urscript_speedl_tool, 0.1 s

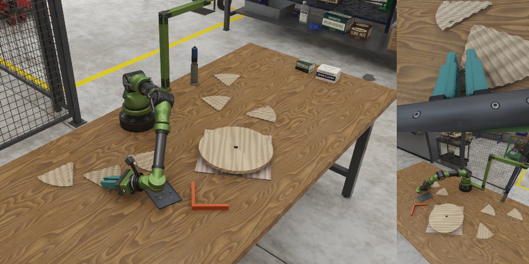R -329 1052 1186, -91 29 31, 33 0 95, 13. Camera 1079, 1 57 82, 100 -2 0

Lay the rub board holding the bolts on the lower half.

speedl(in_tool([0.039, 0.000, -0.012, -0.01, -0.05, -0.04]), a=5)
rq_move(219)
